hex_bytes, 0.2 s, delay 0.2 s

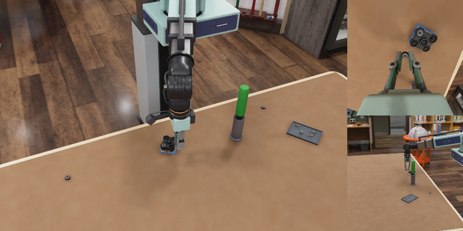R 20 810 790, 1 100 0, -22 0 97, 17. Base. Camera 879, 0 66 75, 100 0 0

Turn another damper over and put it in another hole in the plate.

7E48A180D8057F5773E12800800800
